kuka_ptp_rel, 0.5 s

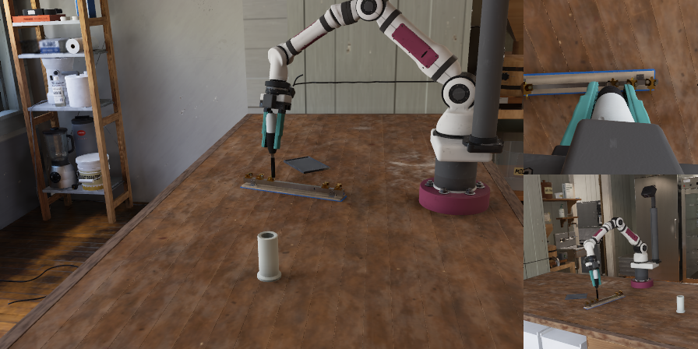R joints 15 42 80 0 67 -108, 486 -61 136, 10 24 -97, 91 -41 0, 30. Camera 206 1356 516, 20 -93 -31, -98 -20 -4

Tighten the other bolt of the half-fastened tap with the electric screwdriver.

PTP_REL {A1 0.00, A2 0.43, A3 0.23, A4 0.37, A5 -0.74, A6 0.00}
GRIP(0.0)
